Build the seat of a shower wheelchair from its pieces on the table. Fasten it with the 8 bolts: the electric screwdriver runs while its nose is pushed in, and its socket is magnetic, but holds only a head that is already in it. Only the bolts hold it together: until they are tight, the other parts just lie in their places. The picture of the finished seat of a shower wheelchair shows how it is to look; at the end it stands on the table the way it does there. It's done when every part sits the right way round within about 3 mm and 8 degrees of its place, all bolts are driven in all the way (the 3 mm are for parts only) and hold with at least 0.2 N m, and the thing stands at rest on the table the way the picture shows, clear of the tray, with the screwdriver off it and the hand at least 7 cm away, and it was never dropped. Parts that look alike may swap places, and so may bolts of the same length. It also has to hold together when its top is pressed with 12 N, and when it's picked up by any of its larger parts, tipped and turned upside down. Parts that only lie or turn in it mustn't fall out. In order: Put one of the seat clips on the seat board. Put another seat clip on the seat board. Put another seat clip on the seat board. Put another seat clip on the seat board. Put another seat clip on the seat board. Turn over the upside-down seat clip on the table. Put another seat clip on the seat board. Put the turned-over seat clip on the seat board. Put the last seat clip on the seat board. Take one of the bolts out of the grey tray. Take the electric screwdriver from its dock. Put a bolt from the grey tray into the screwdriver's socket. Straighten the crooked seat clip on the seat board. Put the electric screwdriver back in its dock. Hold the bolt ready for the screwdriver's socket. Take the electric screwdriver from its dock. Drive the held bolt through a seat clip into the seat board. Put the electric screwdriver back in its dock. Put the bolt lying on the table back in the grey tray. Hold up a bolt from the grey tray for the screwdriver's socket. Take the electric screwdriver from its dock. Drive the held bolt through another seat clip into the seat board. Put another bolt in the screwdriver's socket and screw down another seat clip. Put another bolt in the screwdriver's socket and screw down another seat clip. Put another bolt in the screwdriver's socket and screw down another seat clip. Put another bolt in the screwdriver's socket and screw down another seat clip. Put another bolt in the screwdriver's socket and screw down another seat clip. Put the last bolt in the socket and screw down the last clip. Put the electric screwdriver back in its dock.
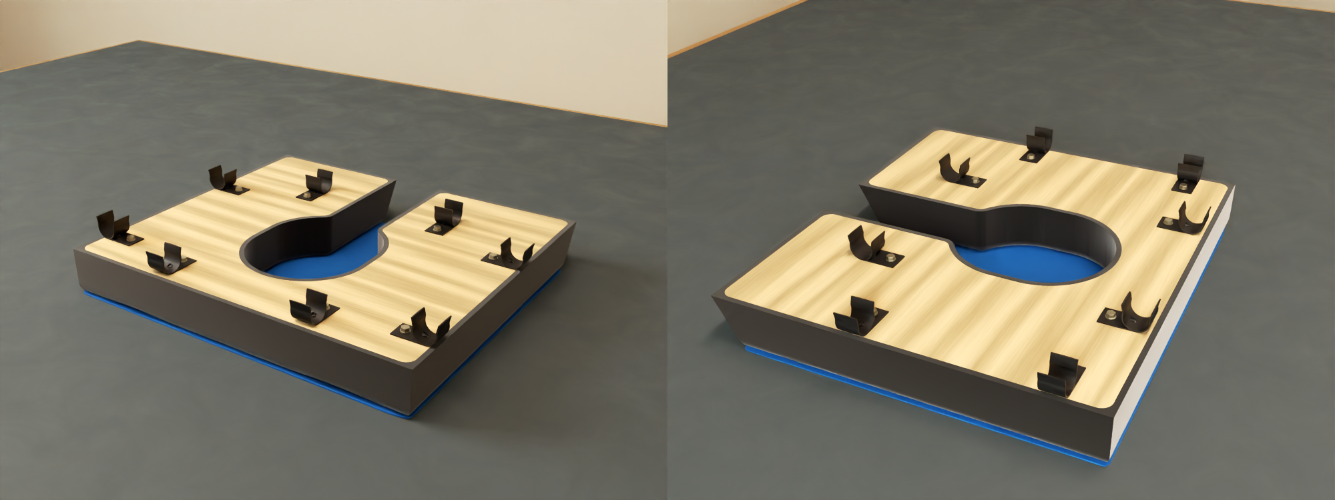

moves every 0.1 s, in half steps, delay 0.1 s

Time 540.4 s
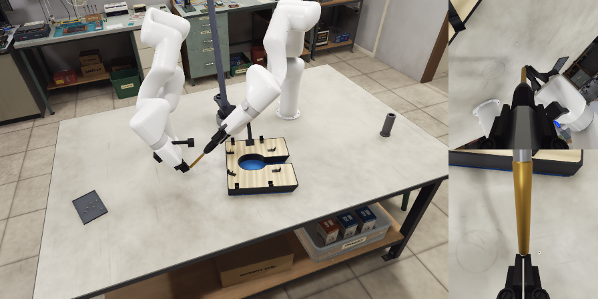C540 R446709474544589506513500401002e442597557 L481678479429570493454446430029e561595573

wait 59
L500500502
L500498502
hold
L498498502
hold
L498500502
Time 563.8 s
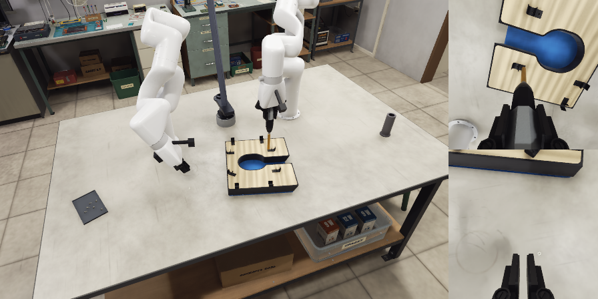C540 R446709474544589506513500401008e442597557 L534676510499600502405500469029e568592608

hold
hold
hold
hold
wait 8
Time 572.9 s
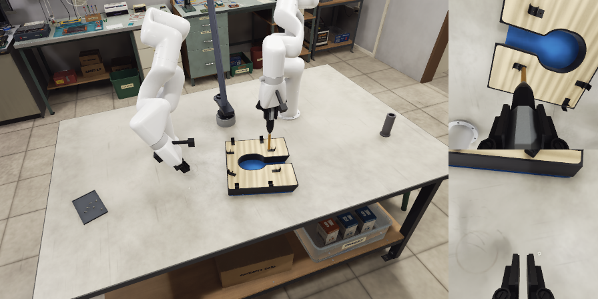C540 R446709474544589506513500401008e442597557 L535677511499600501405500469029e568592609

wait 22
L500500500
L500496500
L500494500
L498494500
L496494497500500498500
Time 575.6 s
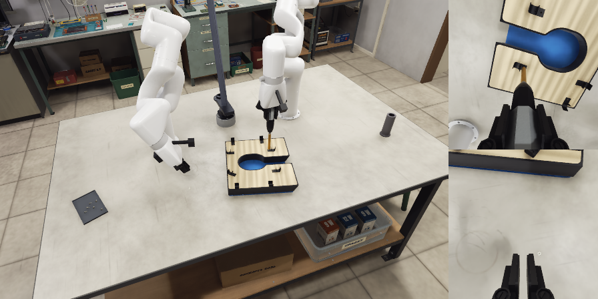C540 R446709474544589506513500401008e442597557 L535676511499600502405500469029e568592609

L496498497
L498500498
hold
L500502500
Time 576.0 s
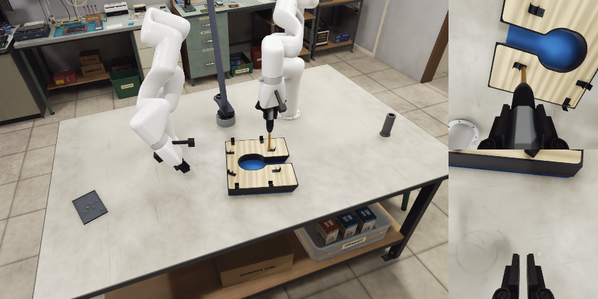C540 R446709474544589506513500401008e442597557 L534677511500600502405501469029e568592608

hold
hold
L500500500
hold
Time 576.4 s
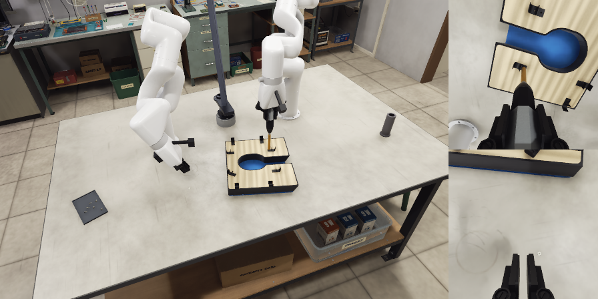C540 R446709474544589506513500401008e442597557 L534677511500600502405501469029e568592608

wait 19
R500500498500500500526
R510498489500502500500
R524494475
R543490453500502500500e486490466 L500502498
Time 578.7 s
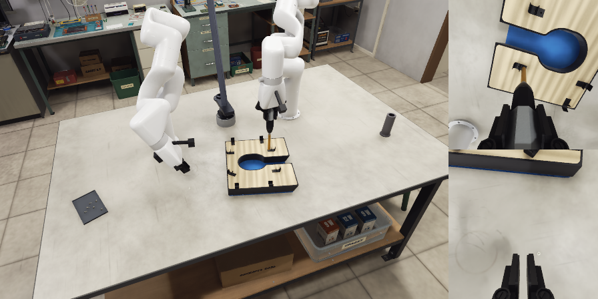C540 R447709473544589506513500401014e441596556 L534677511500600502405501469029e568592608

R559488437500504500500 L500506498
R575484425500504500500 L500508500
R581484426500506502500e453484431 L500508500
R577486436498506502500 L500510502
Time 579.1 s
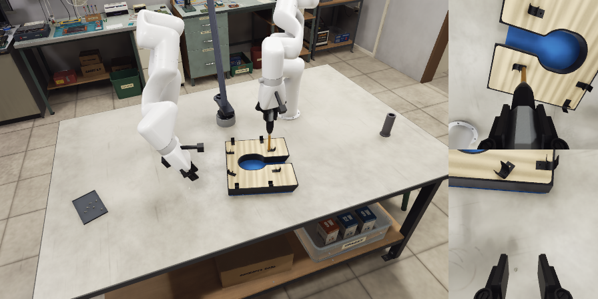C540 R460706460545589506511501401034e433593543 L534678510500600502405501469029e568591607

R569490455497508504500
R563494464497510504500e475498460 L500510502
R580494473497512508500
R597500483499516510500 L502510502
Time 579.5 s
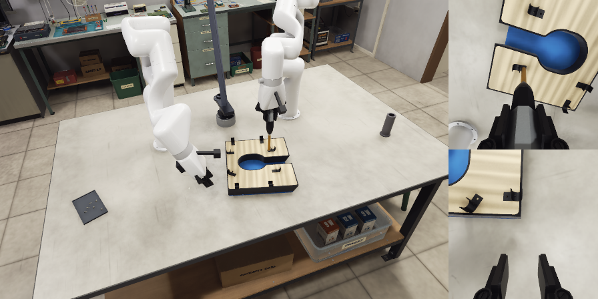C540 R476704449542591501503500400034e429593535 L534678510500600502405501469029e568591607

R610508505500520514500
R600510520502526516500 L501510504
R586504538501528520500
R560502549501528522500 L499510504
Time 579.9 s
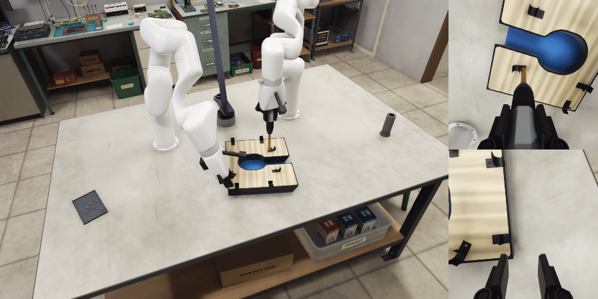C540 R495705452533594498489501401034e446598542 L534678510500600501405501469029e568591607

R525500556503530525500
R496500562507530525500 L500510502
R475496567509530525500
R465496568509528523500
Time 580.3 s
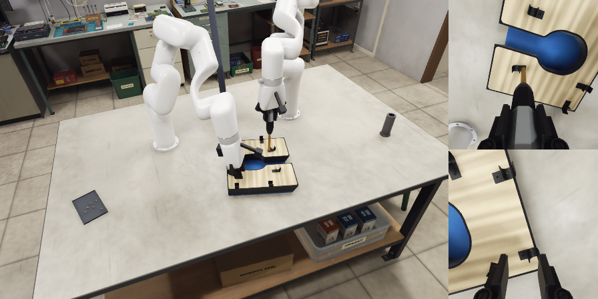C540 R499705464515599495468500405034e449601555 L534678510500600502405501469029e568591607

R461504561509526521500e504518559
R464518556509524519500 L501510504
R479528536506514513500
R490532513 L499512506
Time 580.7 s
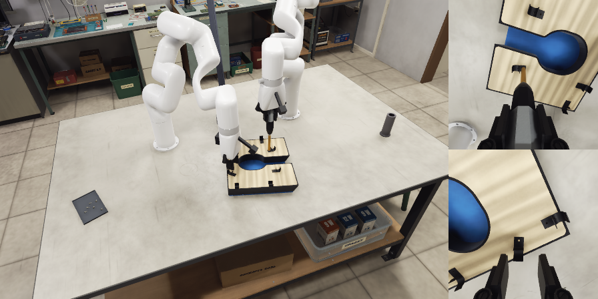C540 R492706476501600499452500412034e451604565 L534678510500600502405501469029e568591607

R498522502 L499512504
hold
hold
hold
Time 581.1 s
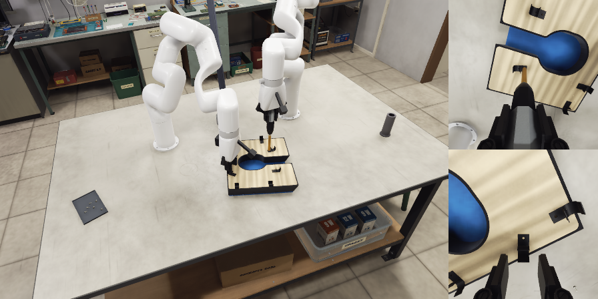C540 R492710476499600500451500413034e452604564 L535679510499600501405499467029e568592608

L496512501
hold
L496506499
L496510499
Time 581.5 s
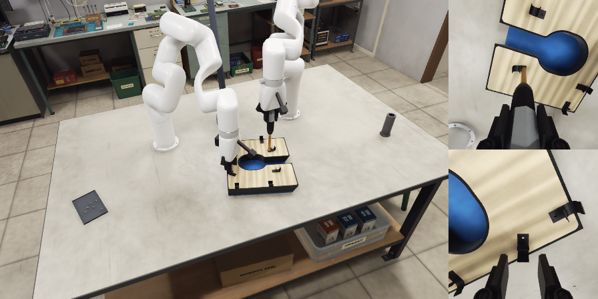C540 R492710476500600500451500413034e452604564 L535679510500600501405500467031e568592608

hold
L496506497
hold
L500508502
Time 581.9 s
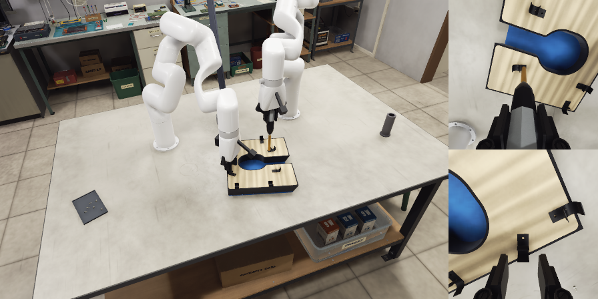C540 R492710476500600500451500413034e452604564 L534679510500600502405501469031e568591607

hold
L500508502
L500508500
hold
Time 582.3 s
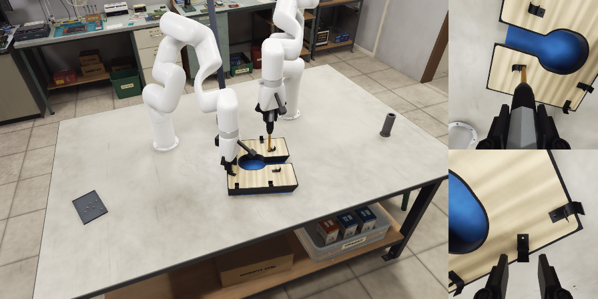C540 R492710476500600500451500413034e452604564 L534679510500600502405501469031e568591607

hold
hold
L500508502
hold
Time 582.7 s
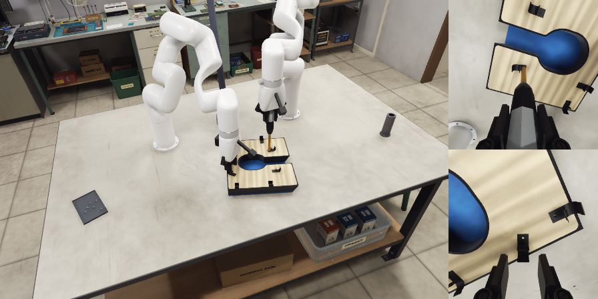C540 R492710476500600500451500413034e452604564 L534679510500600502405501469031e568591607

hold
hold
hold
hold
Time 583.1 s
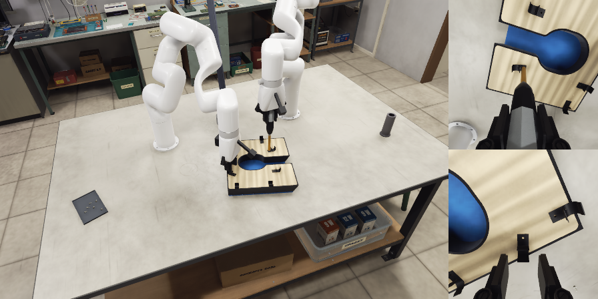C540 R492710476500600500451500413034e452604564 L534679510500600502405501469031e568591607

hold
hold
L500506502
hold
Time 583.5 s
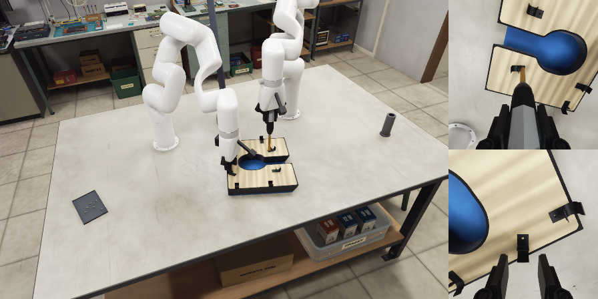C540 R492710476500600500451500413034e452604564 L534679510500600501405500469031e568591607

hold
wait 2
L503506505
L503502505
L501502504
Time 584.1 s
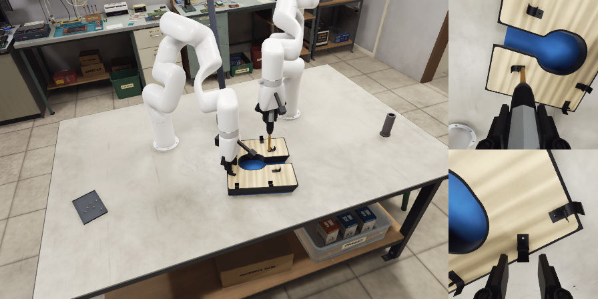C540 R492710476500600500451500413034e452604564 L534679510499600501405500469031e568592608

L501502504
hold
L501502504
L501504504
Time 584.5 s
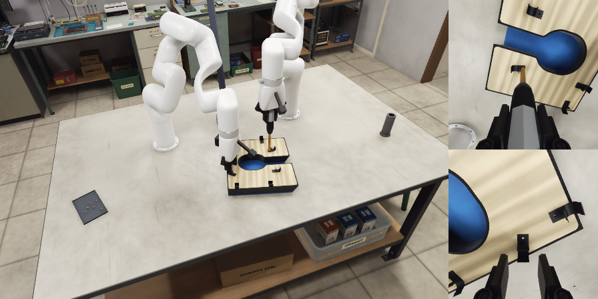C540 R492710476500600500451500413034e452604564 L534679510499600500405500469031e568592608

L501508504
L502512502
L500514502
hold
L501510504
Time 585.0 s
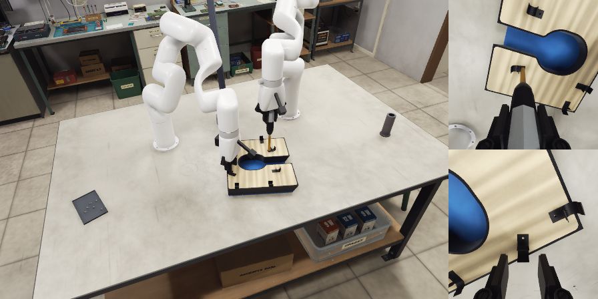C540 R492710476500600500451500413034e452604564 L534679510500600501405500469031e568591607

hold
hold
hold
hold
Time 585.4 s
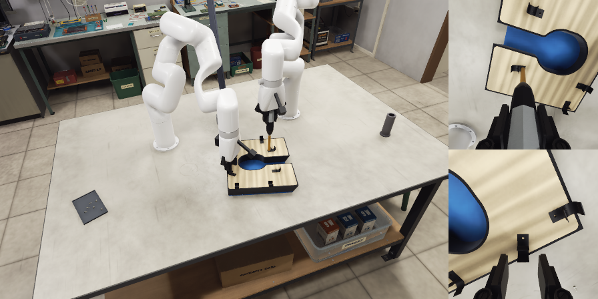C540 R492710476500600500451500413034e452604564 L534679510500600501405500469031e568592608

hold
hold
hold
hold
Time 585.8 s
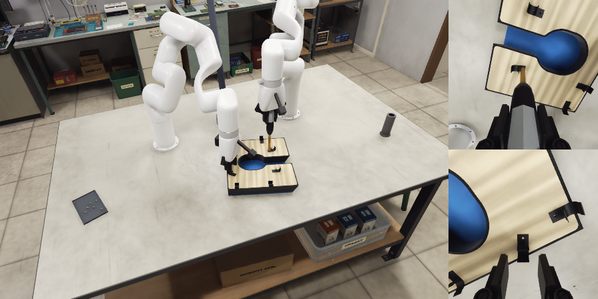C540 R492710476500600500451500413034e452604564 L534680510500600501405500469031e568591607

hold
hold
hold
hold
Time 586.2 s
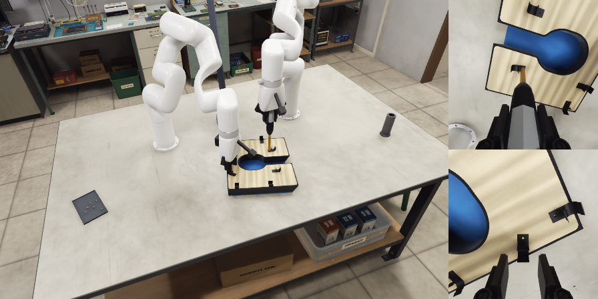C540 R492710476500600500451500413034e452604564 L534680510500600501405500469031e568591608

hold
hold
hold
hold
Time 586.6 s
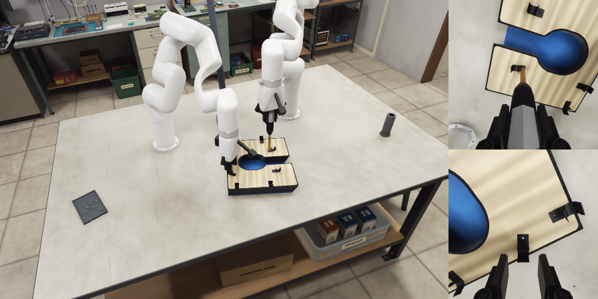C540 R492710476500600500451500413034e452604564 L534680510500600501405500469031e568591608

hold
hold
hold
hold
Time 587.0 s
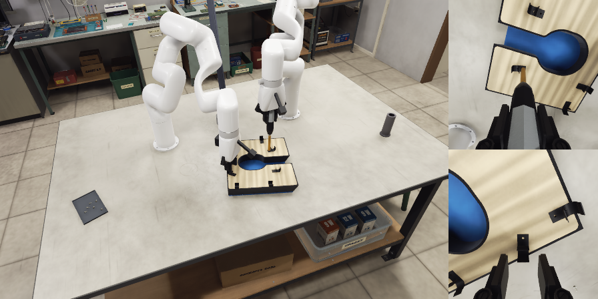C540 R492710476500600500451500413034e452604564 L534679510500600501405500469031e568591608

L499508504
L501506504
L502502502
L502502502
